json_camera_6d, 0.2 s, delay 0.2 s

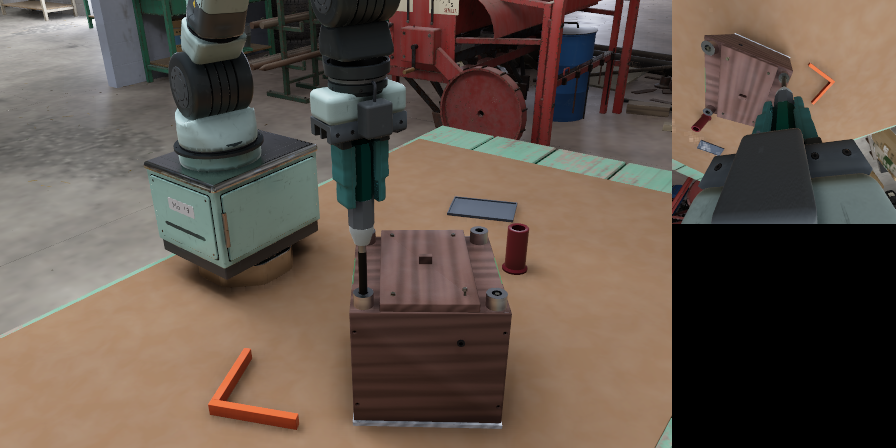R 29 -37 721, 5 89 45, -88 25 -40, 29. Camera 634, -4 -89 -45
{"arm": {"position": [0.029, -0.037, 0.721], "rotation": [0.466, 0.375, -0.801, -0.883, 0.246, -0.399], "gripper": 0.029}}

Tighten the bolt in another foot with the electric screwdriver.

{"arm": {"position": [0.030, -0.033, 0.723], "rotation": [0.467, 0.377, -0.800, -0.883, 0.240, -0.403], "gripper": 0.000}}
